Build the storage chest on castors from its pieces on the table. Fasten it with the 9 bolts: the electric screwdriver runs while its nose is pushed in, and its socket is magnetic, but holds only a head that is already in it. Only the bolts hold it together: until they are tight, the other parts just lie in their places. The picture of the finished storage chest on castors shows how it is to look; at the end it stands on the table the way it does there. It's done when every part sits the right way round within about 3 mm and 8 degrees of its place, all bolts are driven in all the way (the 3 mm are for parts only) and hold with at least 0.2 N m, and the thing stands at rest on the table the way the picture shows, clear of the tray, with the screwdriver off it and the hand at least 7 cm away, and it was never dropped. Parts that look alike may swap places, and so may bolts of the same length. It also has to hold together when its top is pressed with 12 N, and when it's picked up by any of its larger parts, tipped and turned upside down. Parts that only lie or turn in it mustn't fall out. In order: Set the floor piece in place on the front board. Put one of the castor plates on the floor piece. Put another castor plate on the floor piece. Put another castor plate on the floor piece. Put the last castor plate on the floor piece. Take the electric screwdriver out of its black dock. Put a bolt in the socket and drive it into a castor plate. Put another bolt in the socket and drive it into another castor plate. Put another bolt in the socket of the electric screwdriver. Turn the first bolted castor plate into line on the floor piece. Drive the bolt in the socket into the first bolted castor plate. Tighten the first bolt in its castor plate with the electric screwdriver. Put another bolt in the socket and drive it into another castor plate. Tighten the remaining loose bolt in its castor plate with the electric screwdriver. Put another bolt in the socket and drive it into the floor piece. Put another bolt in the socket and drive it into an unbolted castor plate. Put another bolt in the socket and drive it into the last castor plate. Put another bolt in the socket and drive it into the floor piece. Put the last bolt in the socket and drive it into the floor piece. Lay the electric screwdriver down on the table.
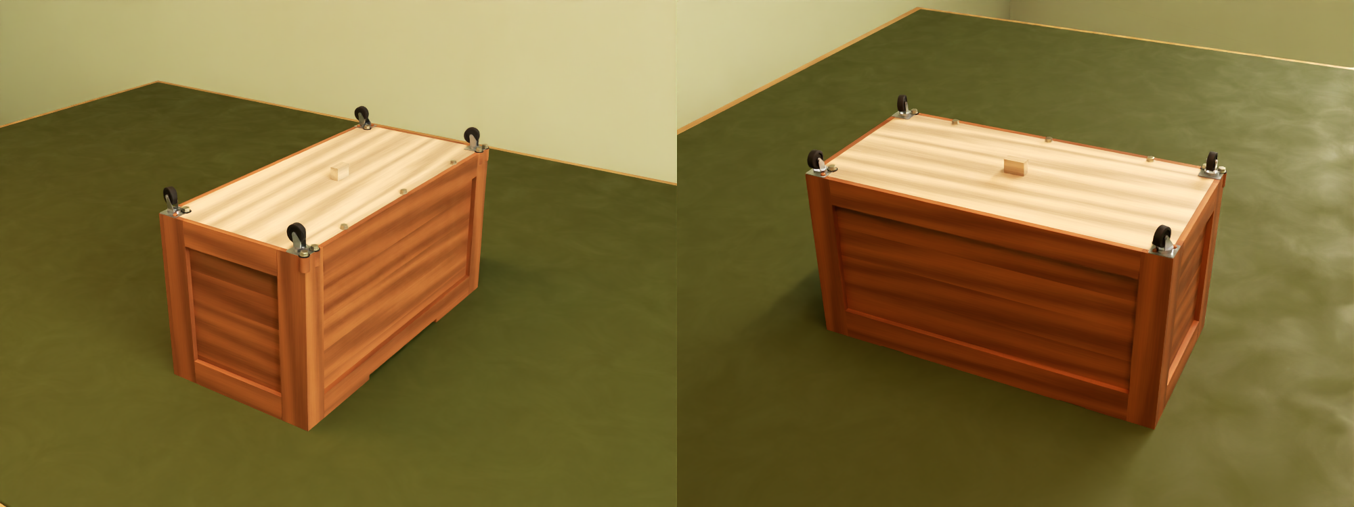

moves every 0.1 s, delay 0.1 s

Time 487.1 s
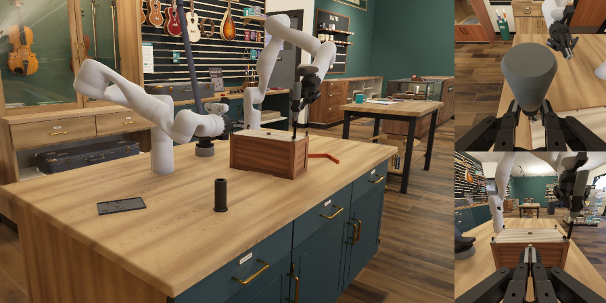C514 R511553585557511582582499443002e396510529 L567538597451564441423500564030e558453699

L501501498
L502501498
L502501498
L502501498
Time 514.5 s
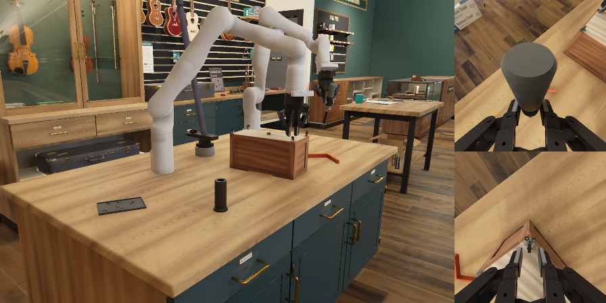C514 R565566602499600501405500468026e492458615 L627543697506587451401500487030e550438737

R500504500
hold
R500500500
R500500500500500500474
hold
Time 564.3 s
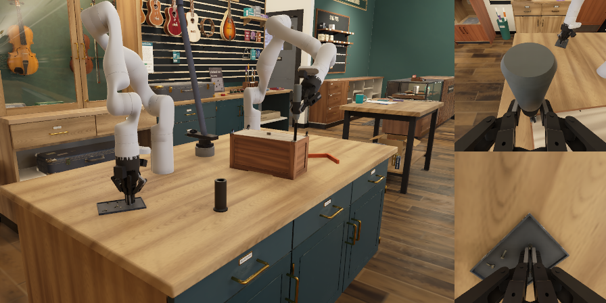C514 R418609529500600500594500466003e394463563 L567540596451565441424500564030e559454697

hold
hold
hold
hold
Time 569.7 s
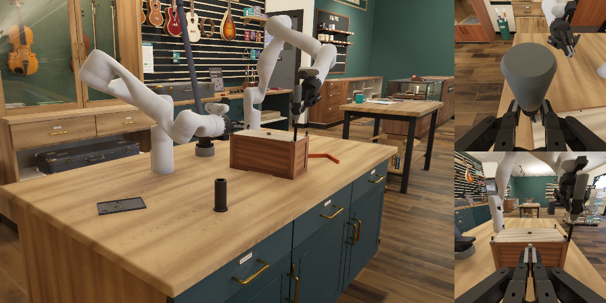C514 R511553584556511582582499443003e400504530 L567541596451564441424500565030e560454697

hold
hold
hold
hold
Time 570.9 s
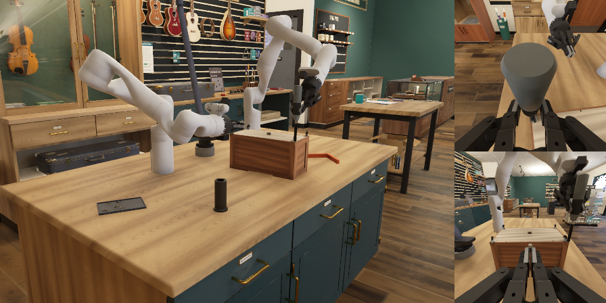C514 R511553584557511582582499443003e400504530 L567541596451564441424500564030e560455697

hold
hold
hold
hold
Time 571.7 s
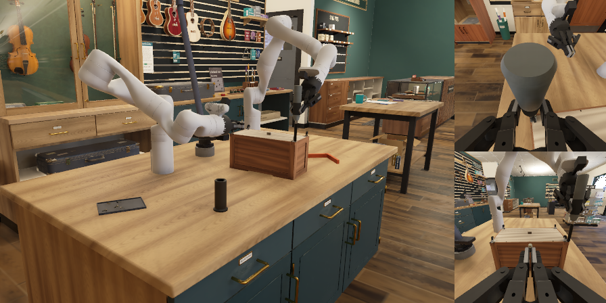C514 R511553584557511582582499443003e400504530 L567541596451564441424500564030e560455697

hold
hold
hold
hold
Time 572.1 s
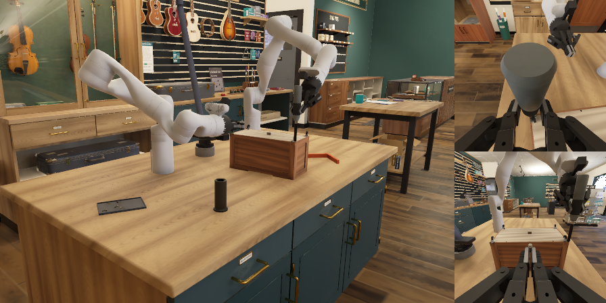C514 R511553584557511582582499443003e400504530 L567541596451564441424500564030e560455697

hold
hold
L500504501
hold
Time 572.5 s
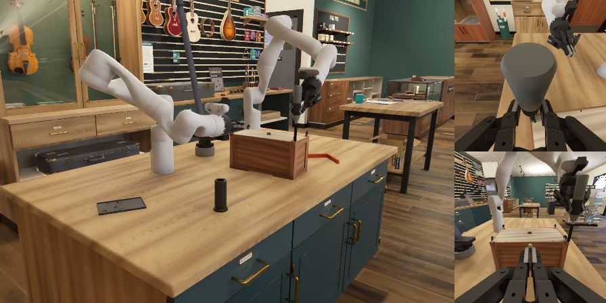C514 R511553584557511582582499443003e400504530 L567541596451564441424500564030e560455697

hold
hold
hold
L500504500
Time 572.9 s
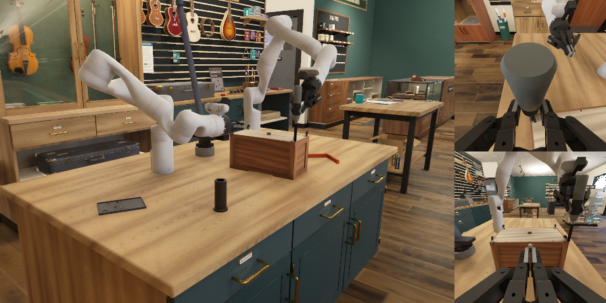C514 R511553584557511582582499443003e400504530 L567541596451564441424500564030e560454697

hold
hold
L500505500
hold
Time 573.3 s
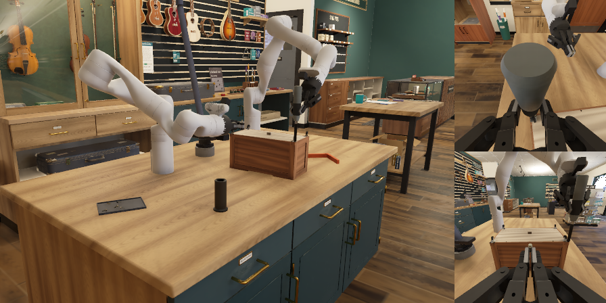C514 R511553584557511582582499443003e400504530 L567541596451564441424500564030e560455697

hold
hold
hold
L500504499
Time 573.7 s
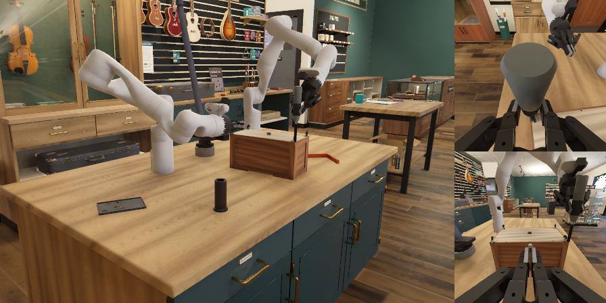C514 R511553584557511582582499443003e400504530 L567542596451564441424500564030e560455697

hold
L499504500
hold
hold
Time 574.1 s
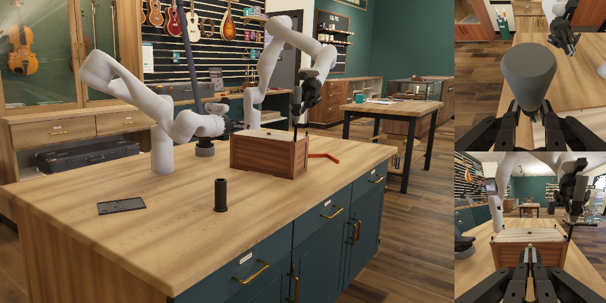C514 R511553584557511582582499443003e400504530 L567542596451564441423500564030e560455697

hold
L500504500
hold
hold
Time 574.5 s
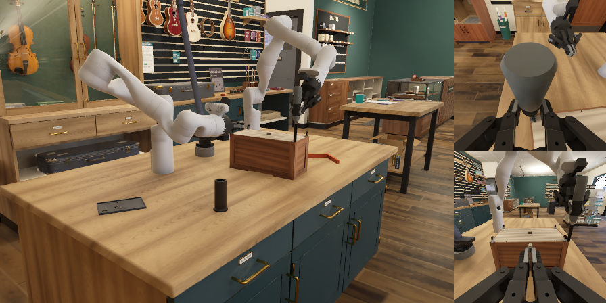C514 R511553584557511582582499443003e400504530 L567542596451564441423500564030e560455697

hold
L500504500
hold
hold
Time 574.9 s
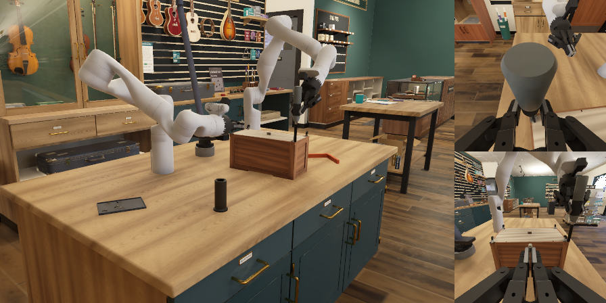C514 R511553584557511582582499443003e400504530 L567542596451564441424500564030e560455697

hold
L500504500
hold
L500502500
L500501500
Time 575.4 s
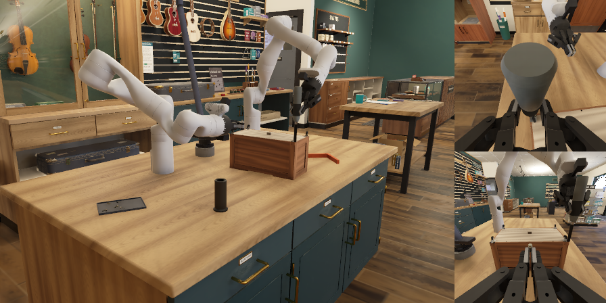C514 R511553584557511582582499443003e400504530 L567542596451564441424500564030e560455697

L500500500
hold
hold
hold
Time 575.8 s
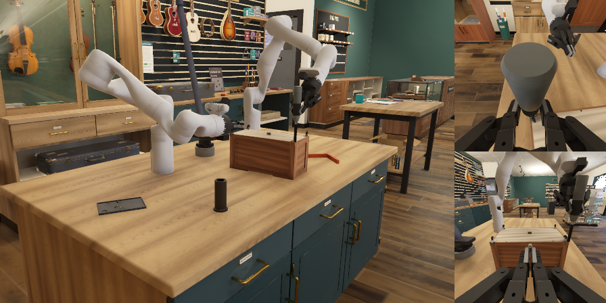C514 R511553584557511582582499443003e400504530 L567541596451564441424500564030e560455697

hold
hold
hold
hold
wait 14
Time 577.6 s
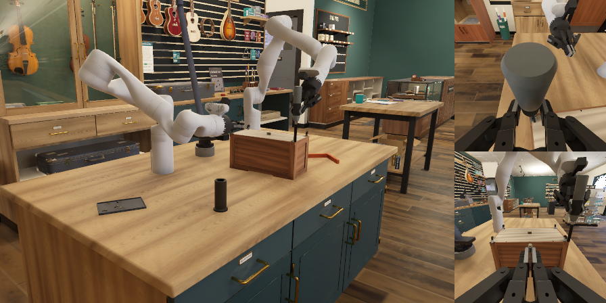C514 R511553584557511582582499443003e400504530 L567541596451564441424500564030e560455697

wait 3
L501501499
L503501496503500502500
L505501493507500505500
L508502490510500508500
L509502488511499509500
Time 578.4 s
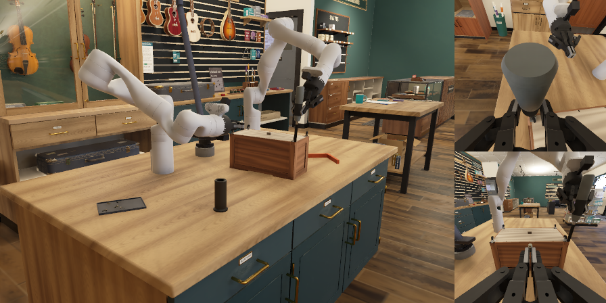C514 R511553584557512582582499443003e400503530 L569542593446566448424489564030e563460691

L509503487512499509500
L509504487512499509500
L509504487512499509500
L508503489510499508500
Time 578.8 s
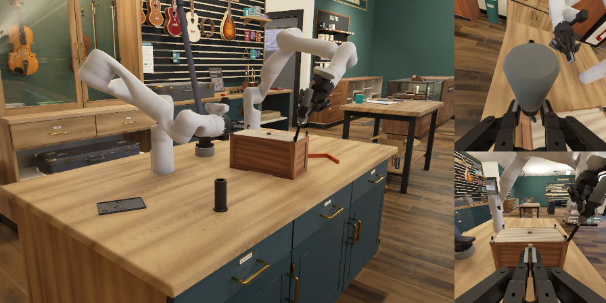C514 R511553584557512582582499443003e400503530 L573543588437567461427466560030e573474679

L504497494505499505500
L500490499500499501500
L495484503495499497500
L490481507491500494500e476467517
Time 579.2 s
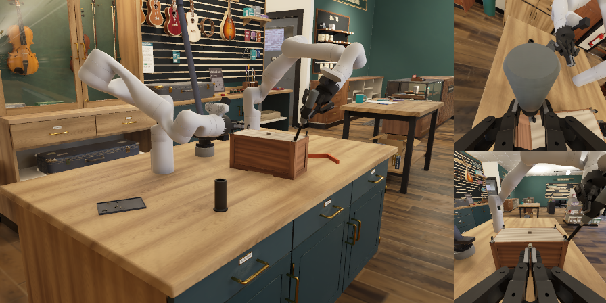C514 R511553584557511582582499443003e400504530 L574541587436566462428463558030e575476678

L488487511489500492500
L487490514488500491500
L487494516488500490500
L488497518488500490500
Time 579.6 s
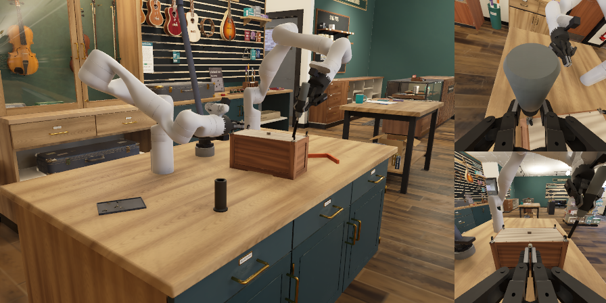C514 R511553584557511582582499443003e400504530 L568537592444566450424483563030e563461689

L491499517490500492500
L493500514492500494500
L496500509495500496500
L498500506497500497500
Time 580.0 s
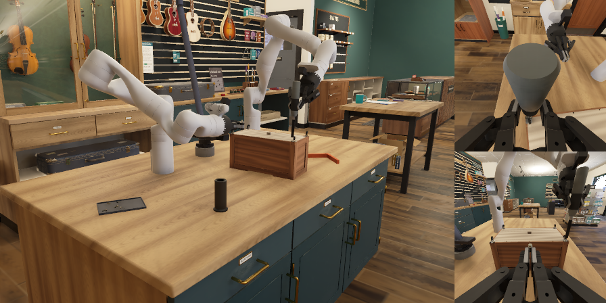C514 R511553584557511582582499443003e400504530 L565537598450564442423498564030e557453699

hold
hold
hold
hold
hold
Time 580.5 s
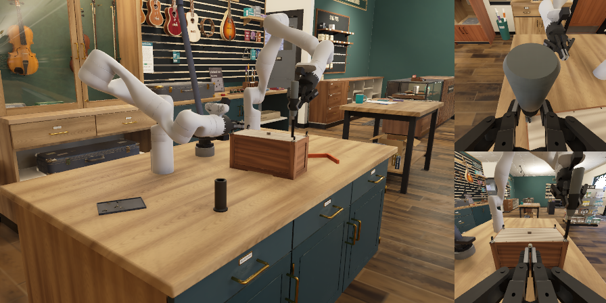C514 R511553584557511582582499443003e400504530 L565537598451564442424500564030e557452700

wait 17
L500500500
L500503501
L499506502
L499507502
L500506501
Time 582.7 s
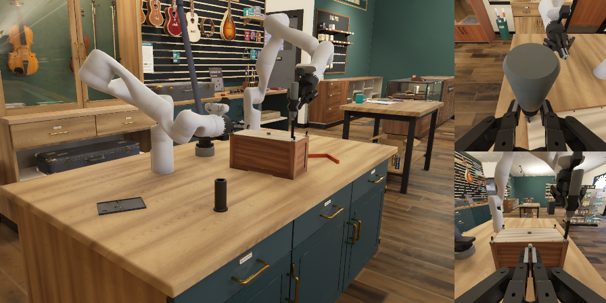C514 R511553584557511582582499443003e400504530 L565539599451564442424500565030e557452700

L500505500
hold
L500501500
hold
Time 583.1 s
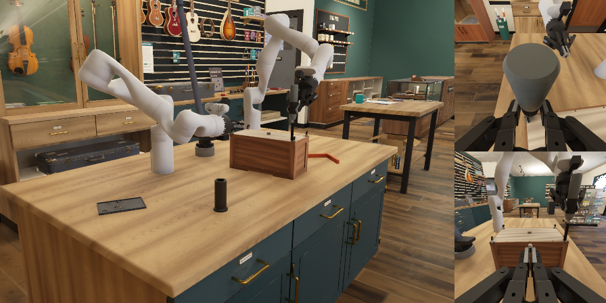C514 R511553584557511582582499443003e400504530 L565540599451564441424500564030e557453699

hold
hold
hold
hold
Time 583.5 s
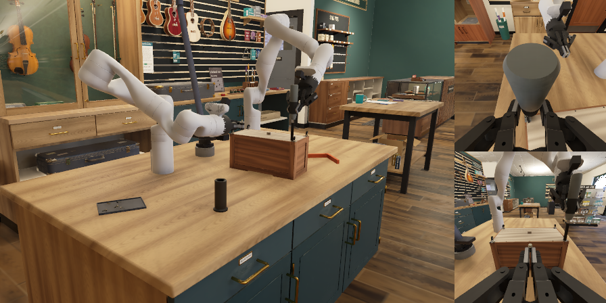C514 R511553584557511582582499443003e400504530 L565540599451564441424500564030e557453699

hold
hold
hold
hold
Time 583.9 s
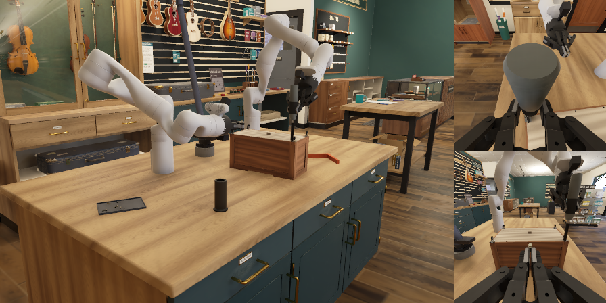C514 R511553584557511582582499443003e400504530 L565540599451564441424500564030e557453699

hold
hold
hold
hold
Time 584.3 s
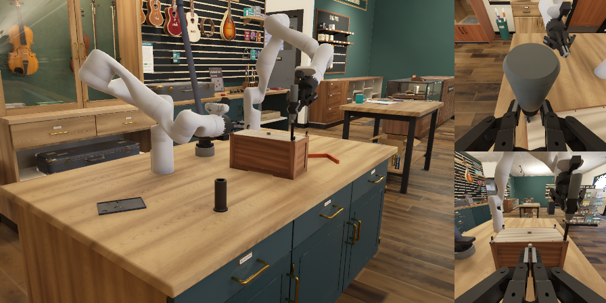C514 R511553584557511582582499443003e400504530 L565540599451564441424500564030e557453699

hold
hold
hold
hold
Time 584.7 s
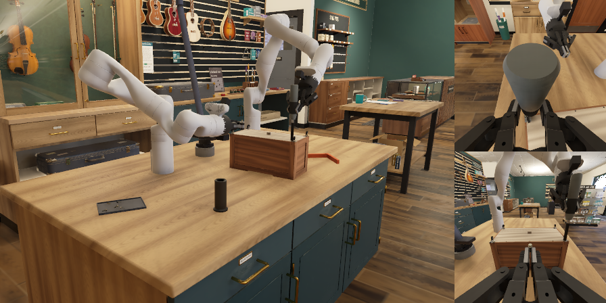C514 R511553584557511582582499443003e400504530 L565540599451564441424500564030e557453699

hold
hold
hold
hold
